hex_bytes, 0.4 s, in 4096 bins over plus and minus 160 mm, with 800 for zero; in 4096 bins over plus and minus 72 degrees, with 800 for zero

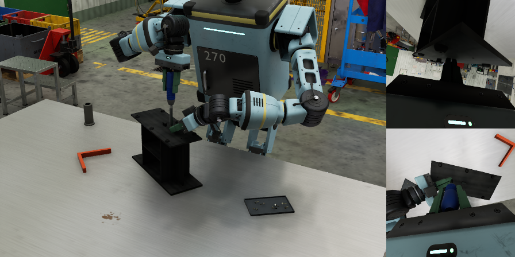R -72 614 1625, -8 99 -11, -83 0 56, 29. L -60 762 1621, -72 56 42, -51 0 -86, 2. Base. Camera 966, 0 42 91, 100 -1 0

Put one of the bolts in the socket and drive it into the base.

7F28027F881780575BFF0800800800800800800F95800800800
